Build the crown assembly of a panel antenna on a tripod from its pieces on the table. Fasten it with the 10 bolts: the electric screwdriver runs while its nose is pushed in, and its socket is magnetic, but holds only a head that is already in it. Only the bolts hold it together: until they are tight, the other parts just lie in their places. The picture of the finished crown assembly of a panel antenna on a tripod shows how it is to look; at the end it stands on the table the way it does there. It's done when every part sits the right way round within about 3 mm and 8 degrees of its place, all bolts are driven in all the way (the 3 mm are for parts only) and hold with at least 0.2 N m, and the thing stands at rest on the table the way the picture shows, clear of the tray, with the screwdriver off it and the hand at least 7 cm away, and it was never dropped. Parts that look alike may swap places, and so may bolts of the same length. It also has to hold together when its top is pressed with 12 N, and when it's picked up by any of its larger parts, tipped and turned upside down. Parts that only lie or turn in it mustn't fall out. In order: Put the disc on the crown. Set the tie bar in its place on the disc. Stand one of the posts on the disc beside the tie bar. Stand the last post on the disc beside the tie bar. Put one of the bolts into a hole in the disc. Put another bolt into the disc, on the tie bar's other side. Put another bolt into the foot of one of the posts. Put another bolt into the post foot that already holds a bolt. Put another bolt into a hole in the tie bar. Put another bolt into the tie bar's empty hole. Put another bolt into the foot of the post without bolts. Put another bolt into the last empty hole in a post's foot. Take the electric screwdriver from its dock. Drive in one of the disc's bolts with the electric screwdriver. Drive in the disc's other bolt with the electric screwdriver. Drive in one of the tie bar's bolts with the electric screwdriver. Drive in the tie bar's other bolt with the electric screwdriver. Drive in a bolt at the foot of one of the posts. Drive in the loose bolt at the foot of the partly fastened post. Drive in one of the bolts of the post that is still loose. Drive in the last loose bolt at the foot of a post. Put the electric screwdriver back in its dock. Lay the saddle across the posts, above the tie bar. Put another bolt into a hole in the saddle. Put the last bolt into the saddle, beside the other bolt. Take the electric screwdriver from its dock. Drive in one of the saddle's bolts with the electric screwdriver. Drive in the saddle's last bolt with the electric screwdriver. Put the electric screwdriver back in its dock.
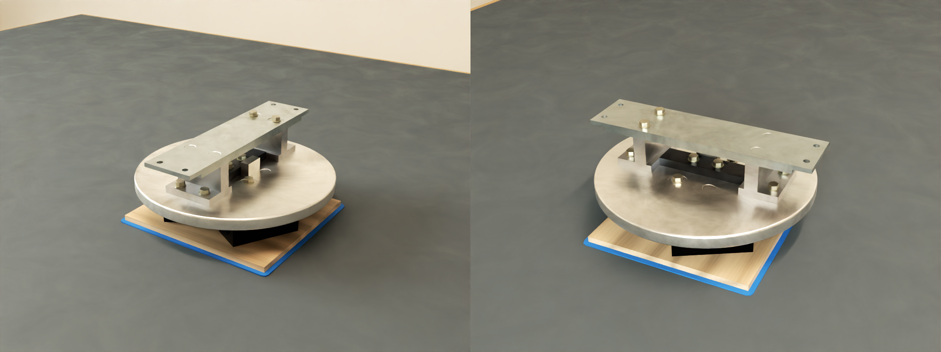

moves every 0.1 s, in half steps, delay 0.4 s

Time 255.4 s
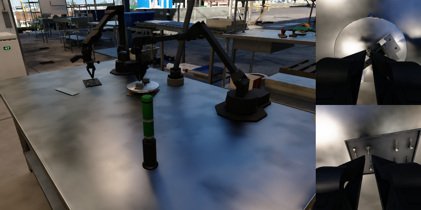C524 R393603600502600497533496406012 L473592546499600497589502545008

L496500501500500500500
hold
hold
hold
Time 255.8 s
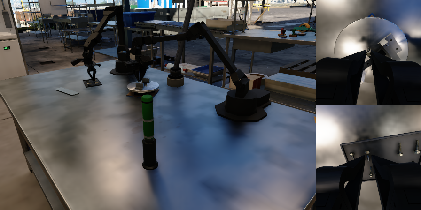C524 R393607600502600497532497405012 L472593546499600497589502545008

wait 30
R499498496498500500488
hold
hold
hold
L498498500
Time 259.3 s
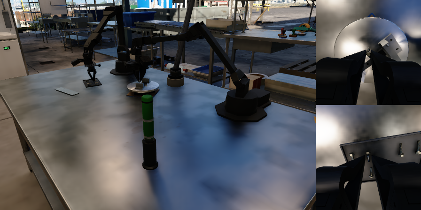C524 R393607600502600497532497405012 L472593546499600497589502545008

L500498502
L502498501500500500500
L503498503
L505498503500500498500
